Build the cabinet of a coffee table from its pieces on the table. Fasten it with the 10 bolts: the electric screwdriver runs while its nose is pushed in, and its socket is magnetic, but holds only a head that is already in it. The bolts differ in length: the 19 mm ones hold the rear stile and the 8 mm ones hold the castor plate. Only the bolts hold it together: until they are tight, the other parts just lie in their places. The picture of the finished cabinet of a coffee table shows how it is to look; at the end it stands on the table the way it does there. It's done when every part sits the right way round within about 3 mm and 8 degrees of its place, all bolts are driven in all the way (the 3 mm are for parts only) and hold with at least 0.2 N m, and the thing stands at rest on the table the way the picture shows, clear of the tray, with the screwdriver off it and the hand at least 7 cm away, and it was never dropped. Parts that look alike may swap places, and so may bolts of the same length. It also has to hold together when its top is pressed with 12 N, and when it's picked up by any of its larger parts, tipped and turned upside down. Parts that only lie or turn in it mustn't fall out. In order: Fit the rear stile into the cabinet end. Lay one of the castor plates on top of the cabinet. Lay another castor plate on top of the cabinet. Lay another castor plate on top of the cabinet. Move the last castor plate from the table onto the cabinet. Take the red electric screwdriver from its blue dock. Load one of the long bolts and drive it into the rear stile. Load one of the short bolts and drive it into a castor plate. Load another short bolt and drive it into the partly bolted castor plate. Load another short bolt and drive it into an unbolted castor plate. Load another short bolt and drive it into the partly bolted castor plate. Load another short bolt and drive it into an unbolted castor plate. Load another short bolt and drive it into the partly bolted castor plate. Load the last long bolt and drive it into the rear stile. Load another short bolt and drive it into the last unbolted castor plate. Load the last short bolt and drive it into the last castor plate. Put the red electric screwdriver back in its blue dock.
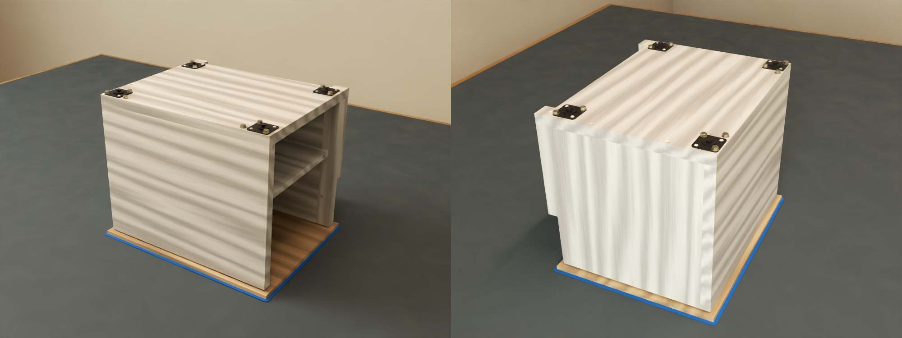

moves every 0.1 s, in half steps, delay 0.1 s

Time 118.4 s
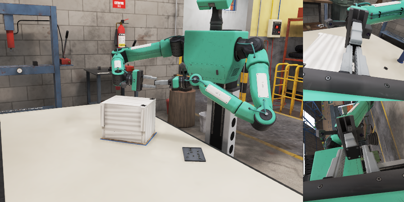C514 R509567619596505473495600502035e449541724 L508567619404509525526501597005e637599566

R489500505 L515496493
R481504512501500502500 L516498483498500494500
R472510519504500505497e500486513 L512500469496500489500
R462520533512500511507 L504502453494500479500
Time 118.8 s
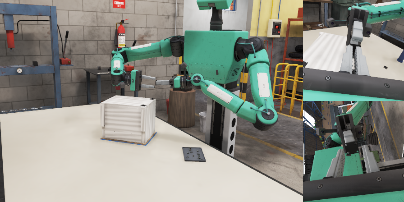C514 R506568621596506473494600503035e449540726 L510567616404512525526501597005e639595562

R455530545518502518500 L499506435491500469500
R457544559524504524500 L494510418488500462500
R461552571528504529500 L492512404488500454500
R463556578533506534500 L499510396487500450500
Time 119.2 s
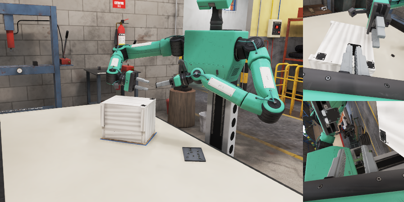C514 R496576631593524473481597517032e451534737 L509569601410536524526501597005e637574545

R464560582534508536500 L510508395485500450500
R463562583534510536500 L525506398485500450500
R461562583534512536500 L537506401487500450500
R459562584533514538500 L552506405486500448500
